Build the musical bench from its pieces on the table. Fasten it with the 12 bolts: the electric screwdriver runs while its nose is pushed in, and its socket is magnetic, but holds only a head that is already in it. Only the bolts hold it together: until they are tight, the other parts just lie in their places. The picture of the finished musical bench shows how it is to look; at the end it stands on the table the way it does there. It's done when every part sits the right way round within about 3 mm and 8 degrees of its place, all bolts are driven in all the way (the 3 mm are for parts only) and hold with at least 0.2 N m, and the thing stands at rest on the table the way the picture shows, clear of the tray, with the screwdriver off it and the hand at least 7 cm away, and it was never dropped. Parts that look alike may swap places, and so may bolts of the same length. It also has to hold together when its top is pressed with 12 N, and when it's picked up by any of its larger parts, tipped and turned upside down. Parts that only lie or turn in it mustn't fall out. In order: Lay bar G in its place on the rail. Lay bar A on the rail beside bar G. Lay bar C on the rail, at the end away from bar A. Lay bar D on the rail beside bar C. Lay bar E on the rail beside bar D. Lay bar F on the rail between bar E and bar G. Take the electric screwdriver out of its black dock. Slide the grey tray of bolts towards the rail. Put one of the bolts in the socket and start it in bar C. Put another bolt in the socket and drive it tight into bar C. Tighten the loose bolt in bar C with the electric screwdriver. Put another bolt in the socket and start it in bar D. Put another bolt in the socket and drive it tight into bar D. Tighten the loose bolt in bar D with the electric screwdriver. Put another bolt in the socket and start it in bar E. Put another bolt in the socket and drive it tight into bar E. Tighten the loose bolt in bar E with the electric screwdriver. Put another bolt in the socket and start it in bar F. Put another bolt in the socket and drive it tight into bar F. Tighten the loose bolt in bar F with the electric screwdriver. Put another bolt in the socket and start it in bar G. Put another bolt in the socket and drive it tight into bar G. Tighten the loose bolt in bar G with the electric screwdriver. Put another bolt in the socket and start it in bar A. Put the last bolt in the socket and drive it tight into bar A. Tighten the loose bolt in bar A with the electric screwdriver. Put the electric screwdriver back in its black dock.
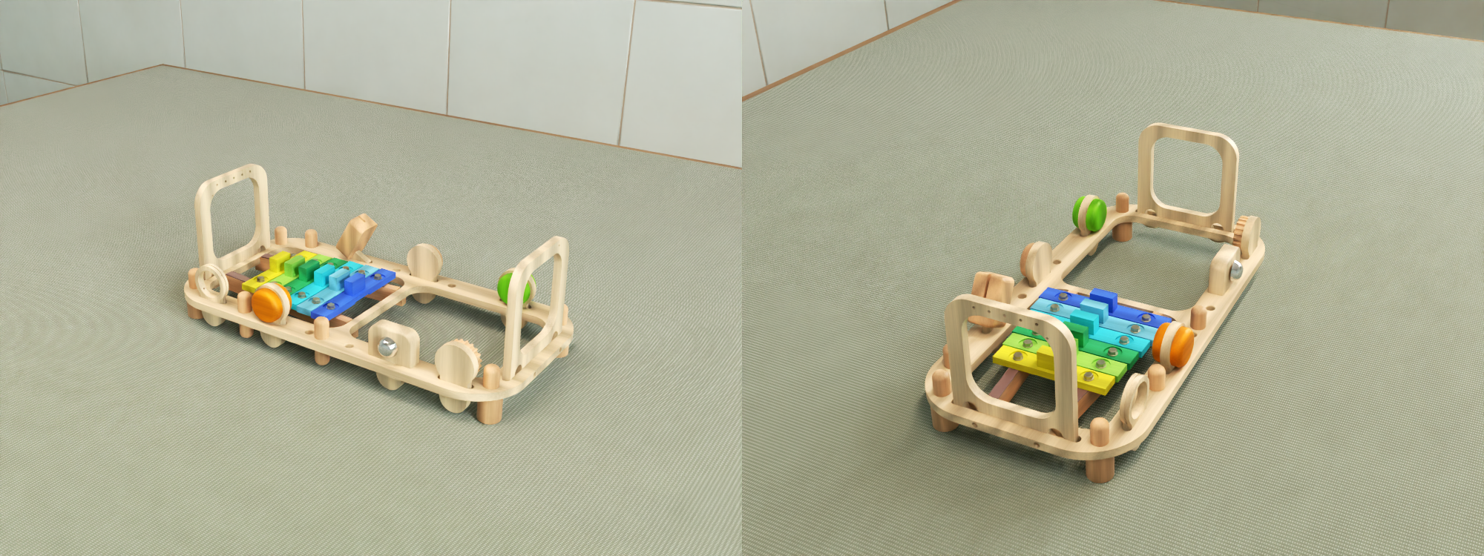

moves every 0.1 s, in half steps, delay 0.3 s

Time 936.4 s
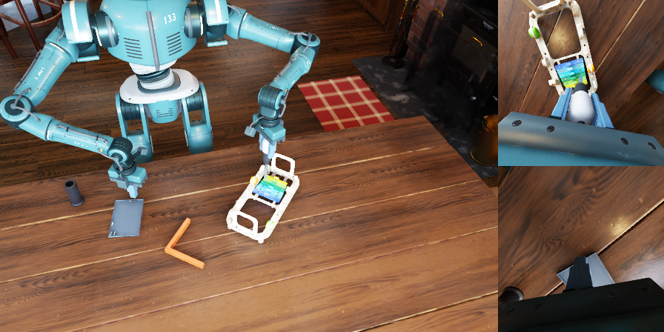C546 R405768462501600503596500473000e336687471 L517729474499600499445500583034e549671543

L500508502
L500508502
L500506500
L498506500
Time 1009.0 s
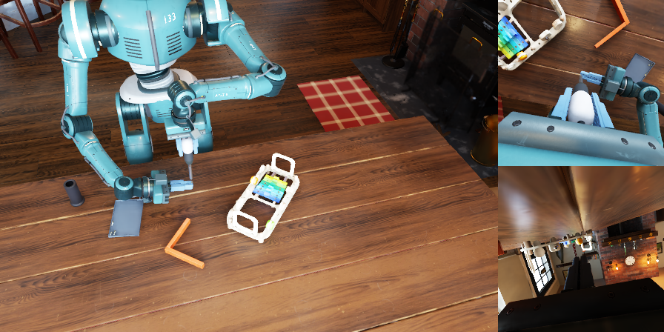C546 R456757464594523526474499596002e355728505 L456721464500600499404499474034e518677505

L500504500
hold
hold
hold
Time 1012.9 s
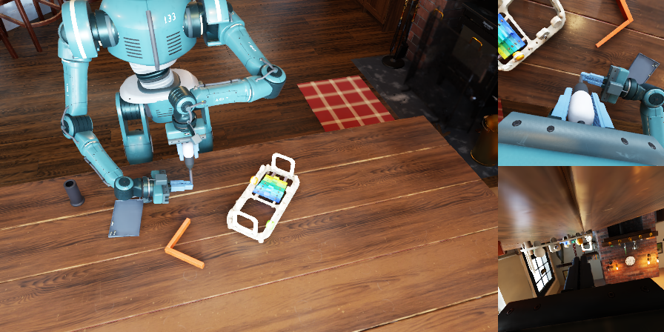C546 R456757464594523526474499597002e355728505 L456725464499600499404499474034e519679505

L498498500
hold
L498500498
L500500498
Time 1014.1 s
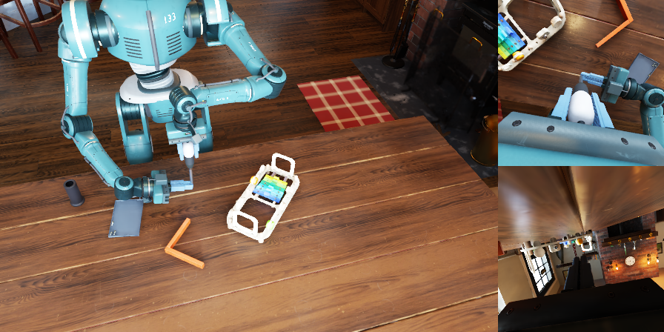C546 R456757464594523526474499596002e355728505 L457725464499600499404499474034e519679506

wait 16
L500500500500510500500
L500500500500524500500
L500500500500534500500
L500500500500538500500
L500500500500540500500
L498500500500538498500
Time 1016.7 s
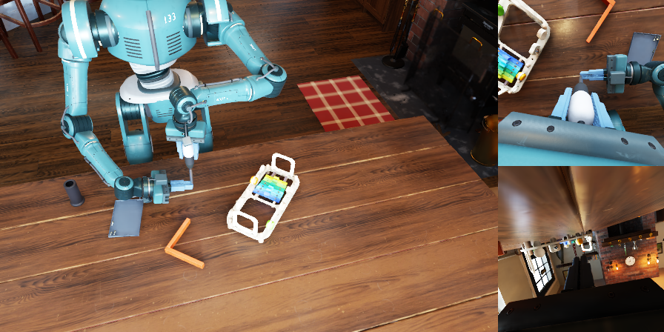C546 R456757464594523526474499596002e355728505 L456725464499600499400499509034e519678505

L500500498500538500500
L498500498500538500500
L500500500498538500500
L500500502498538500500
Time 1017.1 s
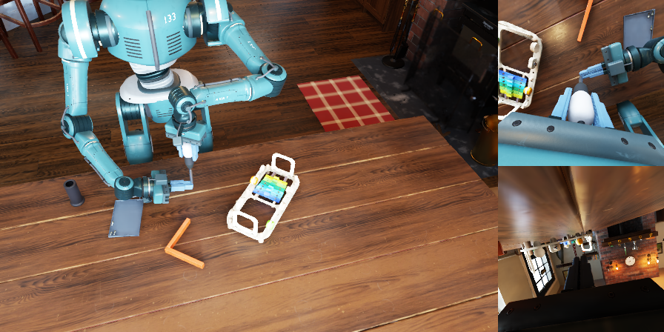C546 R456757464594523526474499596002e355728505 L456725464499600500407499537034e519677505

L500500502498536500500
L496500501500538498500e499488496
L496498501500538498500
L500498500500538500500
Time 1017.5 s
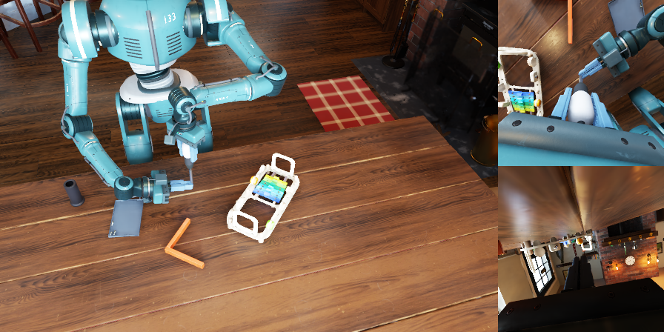C546 R456757464594523526474499597002e355728505 L455725464498600500421499561034e519677505

L500498500500528500500
L500498500500512500500
hold
hold
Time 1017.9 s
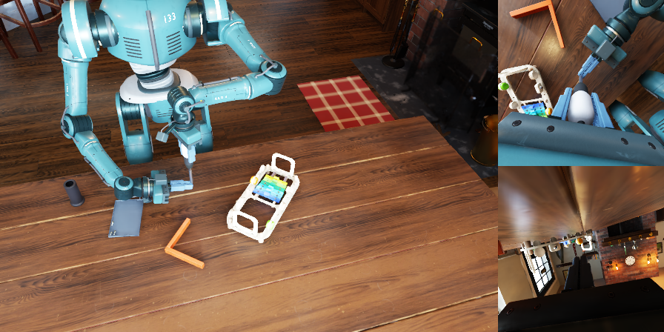C546 R456757464594523526474499597001e355728505 L455725464499600500440499580034e519675504

hold
hold
hold
hold
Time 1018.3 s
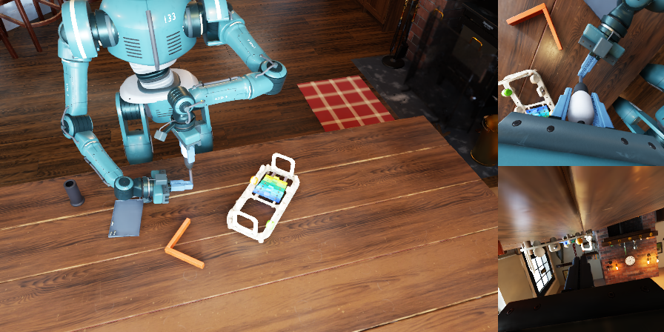C546 R456757464594523526474499596001e355728505 L455725464499600500445499584034e519675504

hold
hold
hold
hold
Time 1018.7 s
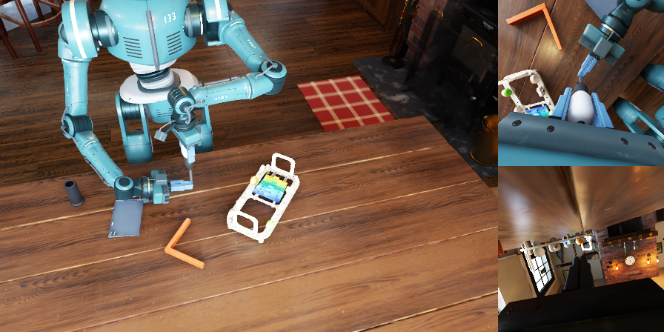C546 R456757464594523526474499596001e355728505 L455725464499600500445499583034e519675504

hold
hold
hold
hold
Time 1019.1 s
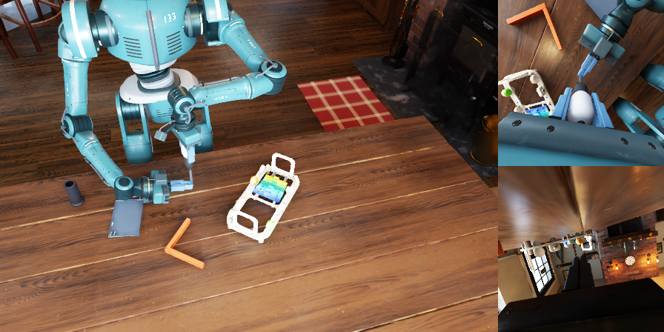C546 R456757464594523526474499596002e355728505 L455725464499600500445499583034e519675504

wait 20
R500500500500500500514
R500500500500500500507
hold
hold
R500500500
hold
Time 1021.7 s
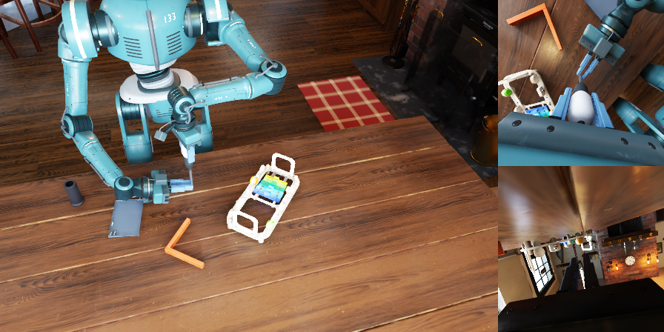C546 R456757464594523526474499596007e355728505 L455725464499600500445499583034e519675504

R498500500
R496500501 L500496500
R492502500 L500494500
R487502496 L502488500
R478502494 L504482499
R468502490498500502500 L516478501
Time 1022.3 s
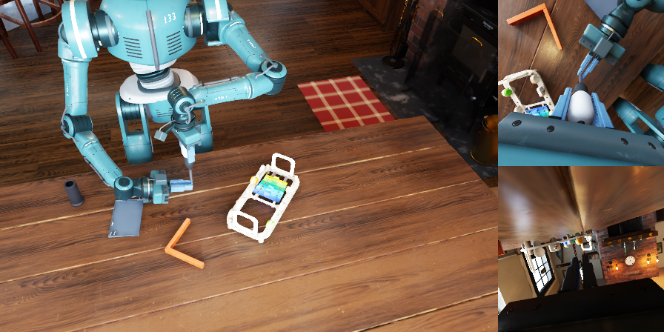C546 R456757464594523526474499596007e355728505 L455725464499600500445499583034e519675504

R457502486499500506493 L531478502
R443504478495500515500 L554478504
R428506473493500528500 L574480504
R416508465488500543500 L593482507
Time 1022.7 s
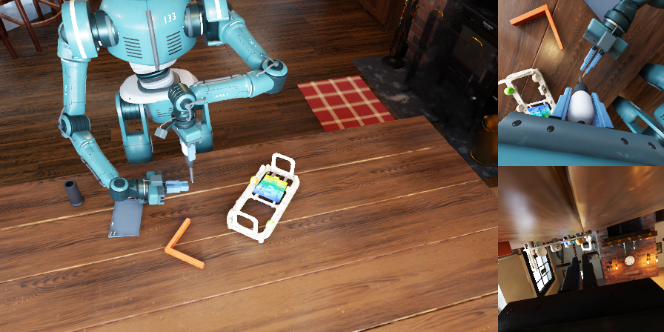C546 R451758463594523526474499596007e352728505 L456722464499600500445499583034e520673505

R408512456485500558500 L603484509
R403514449482498567500 L608484510
R396514447481500571500 L608484510
R396514447481500573500 L606488510e547482562
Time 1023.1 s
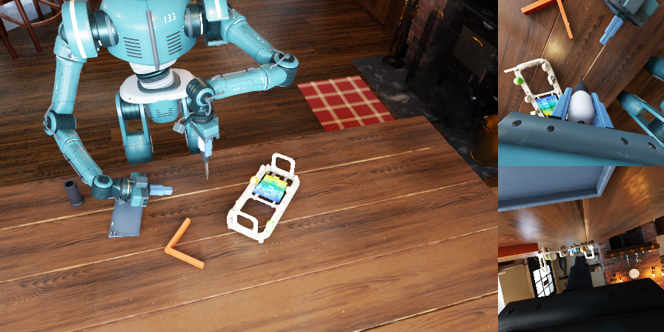C546 R437759457587543524474499597000e341723502 L471718465499600500445499583034e530671512

R396512447481500573500 L606490510
R398510448481500571500 L605494508
R401512452481500569500 L605500508
R414516457485500558500 L603504509
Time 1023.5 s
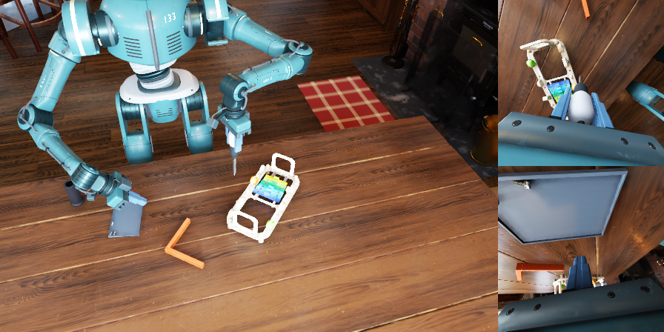C546 R415762446555582515475499597000e331710491 L493715467499600500445499583034e541669526

R433518468488500545500 L597506508
R457518480493500530500 L581518507
R475516488495500517500 L562534504
R489510496 L541546502
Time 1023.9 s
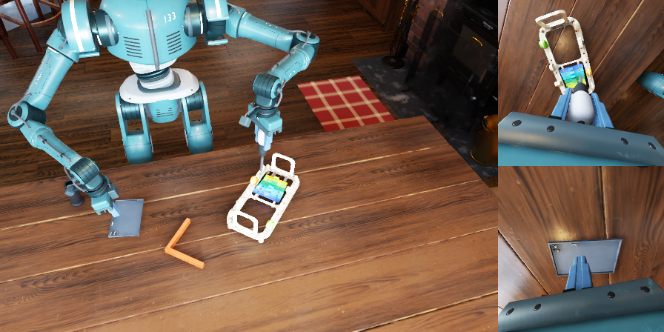C546 R395764436511599503475500597000e331703484 L516715469499600500445499583034e547667538

L523546502
L511538502
L506526501
L502512502
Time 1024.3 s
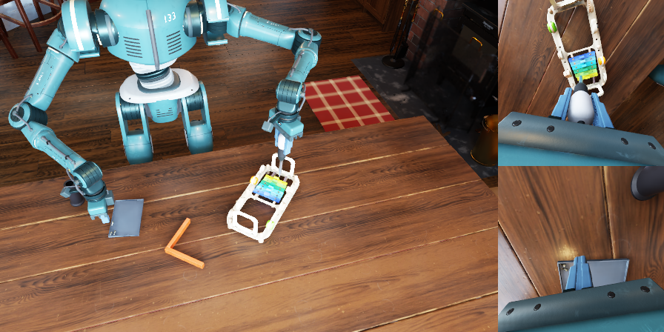C546 R389767432496600499475500597000e332702482 L530722470499600500445499583034e549668543

L500504500
hold
hold
hold
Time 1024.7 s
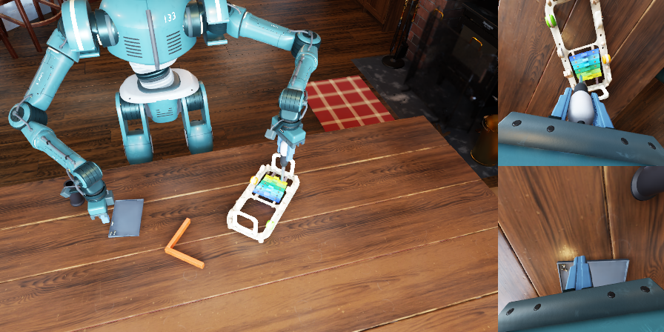C546 R389767433496600499475500597000e332702482 L531728471499600500445499583034e549670544

hold
hold
hold
hold
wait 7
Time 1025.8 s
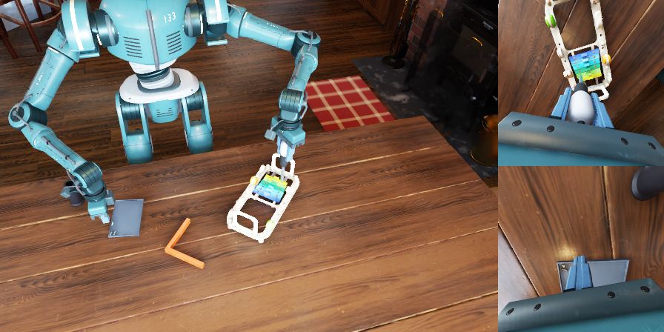C546 R389767433496600499475500597000e332702482 L531728471499600500445499583034e549670544

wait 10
L500500500
L500504502
L500508502
L503508504
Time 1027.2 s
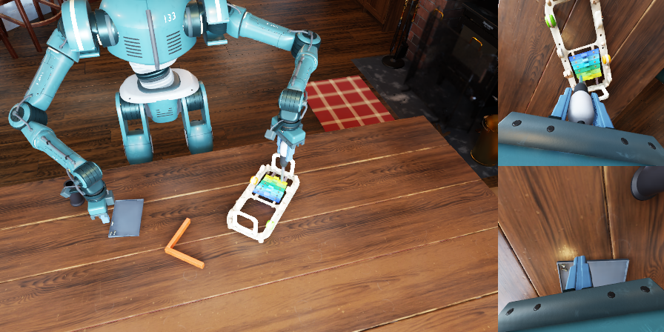C546 R389767433496600499475500597000e332702482 L531728471499600500445499583034e549670544

L503508504
L502508502
L500508502e503494504
L500506500
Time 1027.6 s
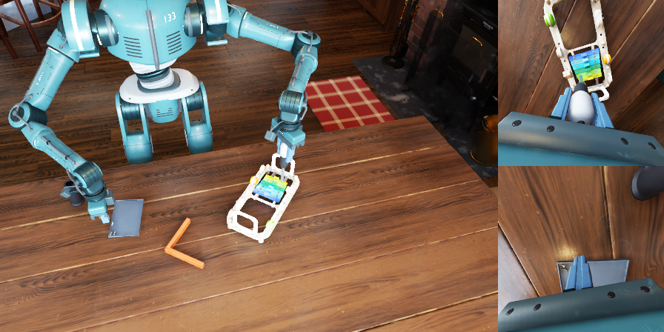C546 R389767433496600499475500597000e332702482 L531730471499600500445499583034e549671544

L500504500
L500506500
L500508500
L500506500
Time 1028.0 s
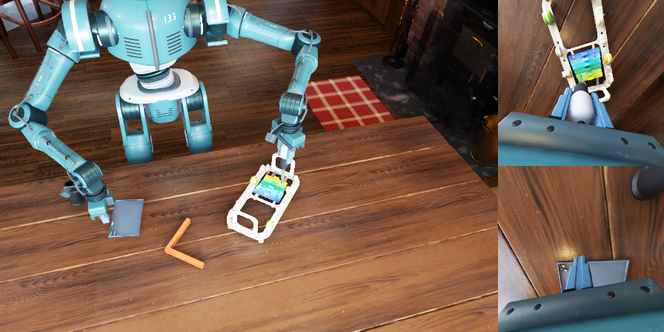C546 R389767433496600499475500597000e332703482 L532732471499600500445499583034e549670545

L498506500
L498506500
L500504500
L500502500
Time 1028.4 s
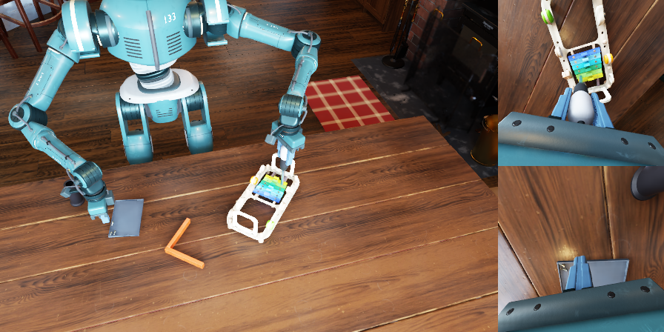C546 R389767433496600499475500597000e332703482 L532734471499600500445499583034e549671545

L500502500
L500504500
hold
L500498500
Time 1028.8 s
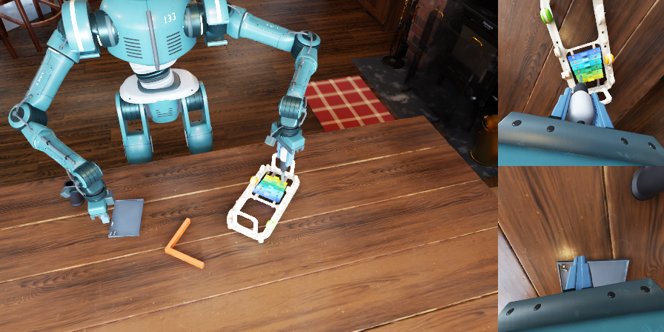C546 R389767433496600499475500597000e332703482 L532735471499600500445499583034e549671545

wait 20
L500500500
hold
L502500500
L502500502
L500500502
L499500504
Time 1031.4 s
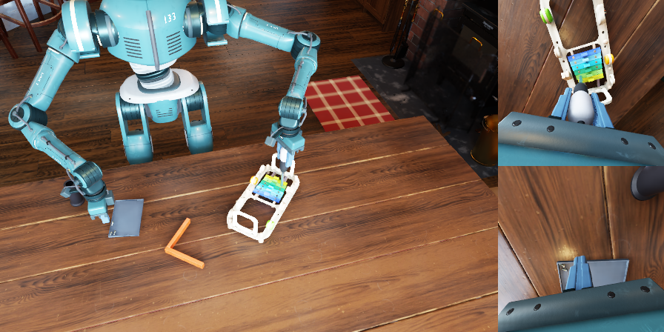C546 R389767433496600499475500597000e332703482 L532735471499600500445499583034e549671544

L498500502
L498500502500500500500
hold
L500500498
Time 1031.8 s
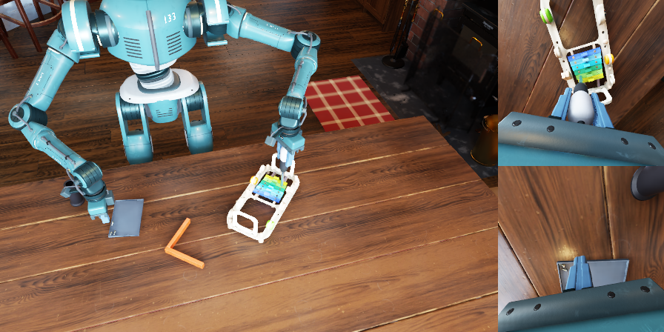C546 R389767433496600499475500597000e332703482 L532735471499600500445500583034e549671545

L502500498
L504500499
L504500501
L503500504
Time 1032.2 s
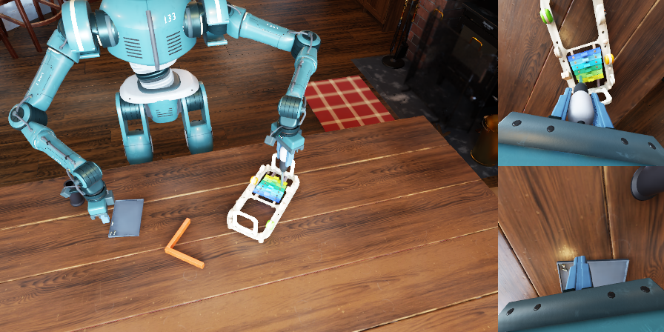C546 R389767433496600499475500597000e332703482 L532735471499600499445500583034e549671545

L501500504
L499500504
L498500502
L498500498
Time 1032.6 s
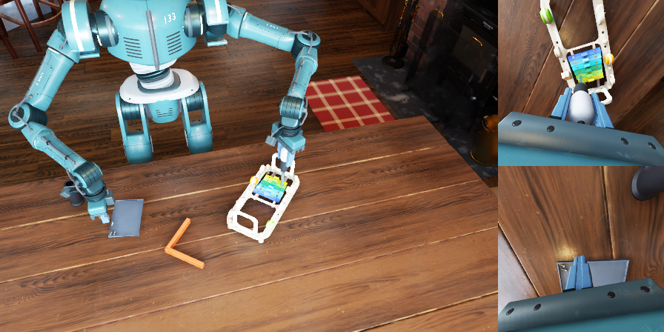C546 R389767433496600499475500597000e332703482 L532735471498600499445500583034e549671545

L499500496
hold
L502500500
L502502502
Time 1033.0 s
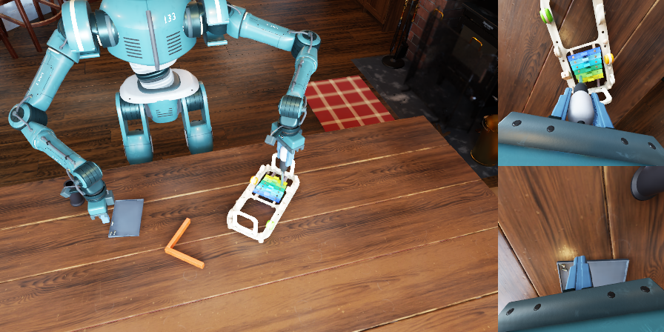C546 R389767433496600499475500597000e332703482 L532735472499600499445500583034e549671545

hold
hold
hold
hold
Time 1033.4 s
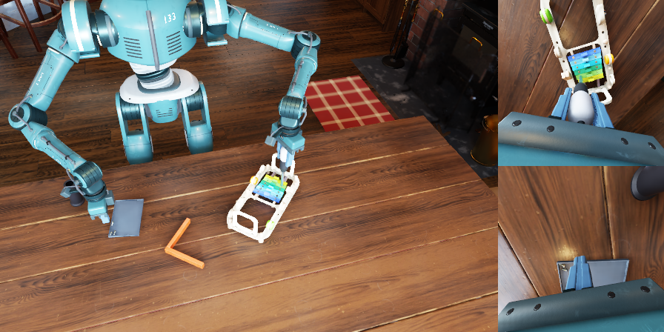C546 R389767433496600499475500597000e332703482 L532735471499600499445500583034e549671545

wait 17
L502506502
L500510502
L500514502
hold
L500512502
hold
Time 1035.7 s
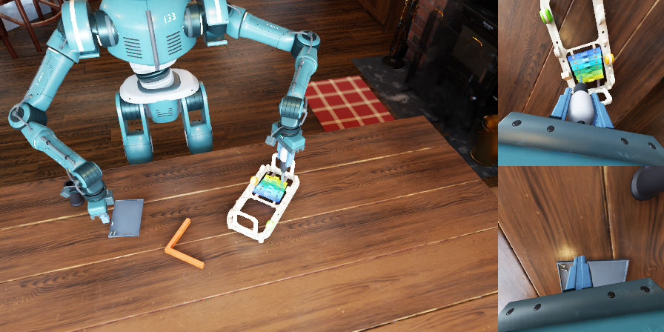C546 R389767433497600499475500597000e332703482 L532736472498600499445500583034e549671545

hold
hold
hold
hold
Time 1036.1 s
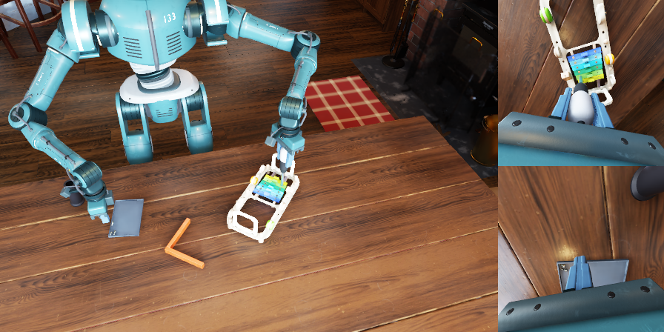C546 R389767433497600499475500597000e332703482 L532736472499600499445500583034e549672545

hold
hold
hold
hold
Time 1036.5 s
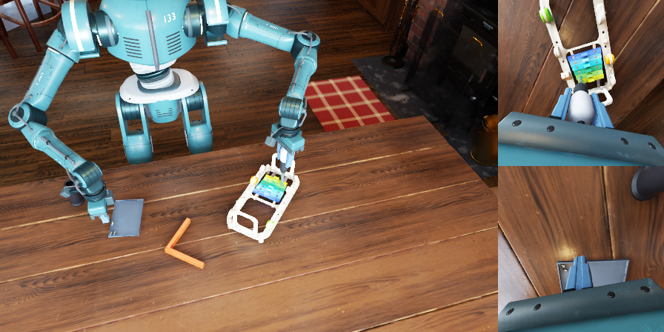C546 R389767433497600499475500597000e332703482 L532736472499600499445500583034e549672545

hold
L502504502
L502498502
L502496502
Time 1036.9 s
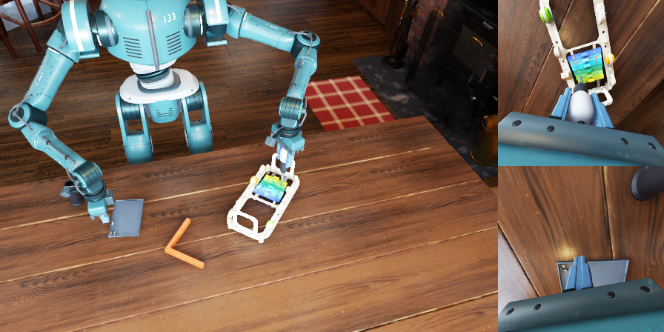C546 R389767433497600499475500597000e332703482 L532736472499600499445500583034e549672545

hold
hold
hold
hold
